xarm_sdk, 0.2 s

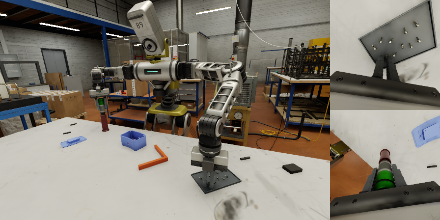R 253 -314 159, 0 0 -100, 87 -48 0, 35. L 488 416 15, 1 0 -100, -9 100 0, 9. Base. Camera 934 492 406, -86 -44 -28, -44 90 -5
right.set_servo_cartesian([253.3, -314.4, 159.3, 179.9, -0.1, 61.0])
right.set_gripper_position(267)
left.set_servo_cartesian([487.9, 416.3, 15.1, 179.9, 0.4, -174.7])
left.set_gripper_position(70)
base.move(0.0, 0.0, 0.0)

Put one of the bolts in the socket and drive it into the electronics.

right.set_servo_cartesian([253.6, -314.5, 159.2, 180.0, -0.1, 60.9])
right.set_gripper_position(190)
left.set_servo_cartesian([487.7, 416.3, 15.1, 179.9, 0.4, -174.7])
left.set_gripper_position(1)
